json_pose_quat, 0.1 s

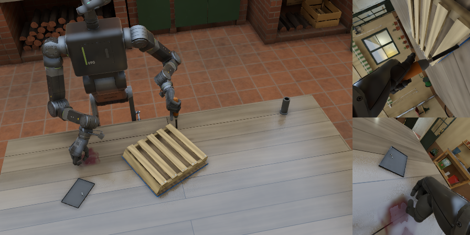R 446 -160 20, 4 -4 -100, 67 -74 5, 2, tips 17 34 106, 18 59 108, 7 44 74, -10 40 66, -21 39 60. L 374 395 194, 57 76 -32, -78 63 9, 0, tips 66 -96 79, 21 -30 71, 6 -28 60, -11 -27 53, -27 -37 66. Base. Camera 1705 152 1415, -72 11 -68, 18 98 -4
{"right": {"position": [0.446, -0.160, 0.020], "rotation": [0.023, 0.932, 0.361, 0.010], "gripper": 0.002, "thumb": [0.017, 0.034, 0.106], "index": [0.018, 0.059, 0.108], "middle": [0.007, 0.044, 0.074], "ring": [-0.010, 0.040, 0.066], "little": [-0.021, 0.039, 0.060]}, "left": {"position": [0.374, 0.395, 0.194], "rotation": [0.511, -0.327, 0.743, 0.284], "gripper": 0.000, "thumb": [0.066, -0.096, 0.079], "index": [0.021, -0.030, 0.071], "middle": [0.006, -0.028, 0.060], "ring": [-0.011, -0.027, 0.053], "little": [-0.027, -0.037, 0.066]}, "base": [0.000, 0.000, 0.000]}

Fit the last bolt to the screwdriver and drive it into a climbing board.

{"right": {"gripper": 0.003, "thumb": [0.018, 0.035, 0.106]}, "left": {"rotation": [0.509, -0.330, 0.743, 0.281], "thumb": [0.064, -0.095, 0.080], "index": [0.022, -0.029, 0.067], "middle": [0.006, -0.031, 0.059], "ring": [-0.011, -0.028, 0.051], "little": [-0.027, -0.037, 0.064]}}
